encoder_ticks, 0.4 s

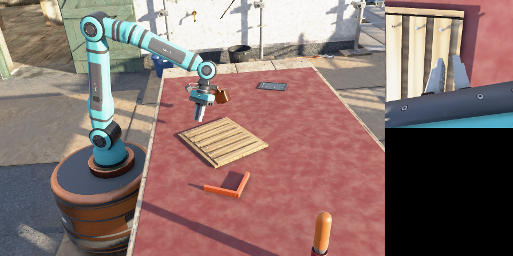R joints 16 4 112 -21 76 -56, 577 -232 66, -26 -29 -92, -73 68 -1, 15. Base. Camera 610 -1668 832, -4 87 -49, 100 0 -8
2234,2091,3322,1812,2911,1416,15,0,0,2048

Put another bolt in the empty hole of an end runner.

2192,2140,3252,1908,2978,1652,15,0,0,2048
